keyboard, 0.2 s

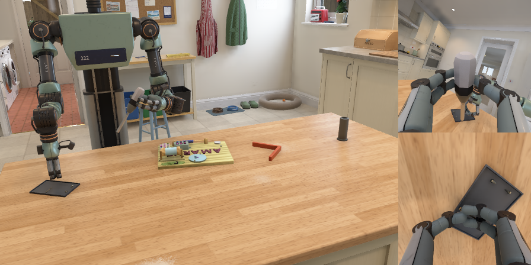R -558 588 1188, 0 100 -2, 37 -1 -93, 0, tips 0 -5 129, 12 4 130, -12 4 130. L -256 336 1333, -57 -32 -75, -70 -29 66, 27, tips 0 22 144, 12 -23 146, -12 -22 146. Base. Camera 617, -1 34 94, 100 4 0

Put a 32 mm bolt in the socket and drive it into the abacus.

R> a9 f14 s5 k2 q2 j2 middle 0 -1 0 L> x15
